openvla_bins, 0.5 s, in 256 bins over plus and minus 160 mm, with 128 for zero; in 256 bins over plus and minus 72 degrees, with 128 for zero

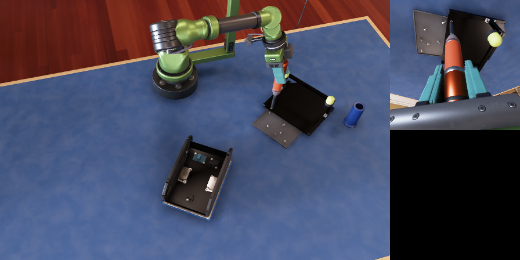R 281 -176 1222, 33 64 69, 35 -76 55, 35. Camera 1086, 0 -57 -82

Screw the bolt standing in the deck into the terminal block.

127 131 131 128 128 128 0
